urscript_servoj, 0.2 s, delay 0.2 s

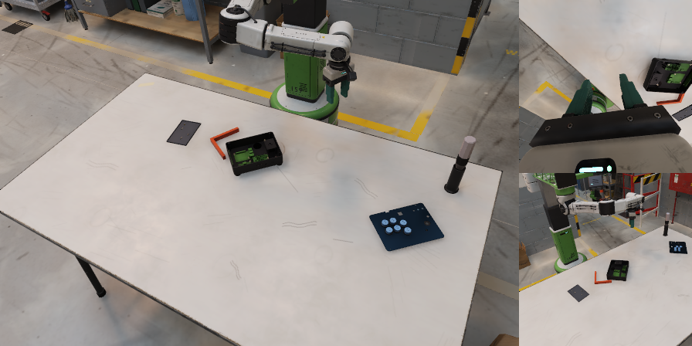R joints -14 97 -98 95 -83 81 49, 552 426 1034, -1 0 -100, 86 -51 0, 50. Torso joints 461. Base. Camera 1654 829 1897, -56 -40 -73, -49 87 -9
servoj([-0.2427, 1.6968, -1.7119, 1.6572, -1.4502, 1.4217, 0.8479])
rq_move(120)
set_torso([0.461])
set_base([0.000, 0.000, 0.0000])

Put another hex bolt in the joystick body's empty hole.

servoj([-0.2436, 1.6966, -1.7121, 1.6560, -1.4501, 1.4220, 0.8476])
set_base([-0.002, -0.102, -0.0017])
